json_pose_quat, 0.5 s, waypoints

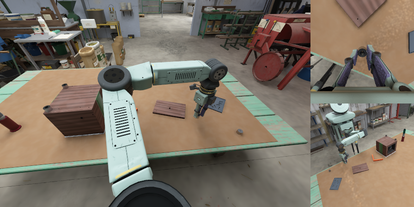R 628 -278 98, 0 0 -100, 49 -87 0, 24. Base. Head -6 43. Camera 238 -9 554, 73 -8 -68, -11 -99 0
{"arm": {"position": [0.628, -0.278, 0.098], "rotation": [0.002, 0.967, 0.255, -0.001], "gripper": 0.024}, "base": [0.000, 0.000, 0.000], "head": [-0.106, 0.749]}

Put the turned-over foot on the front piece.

{"arm": {"position": [0.712, -0.118, 0.166], "rotation": [-0.001, 0.967, 0.255, -0.001], "gripper": 0.000}}
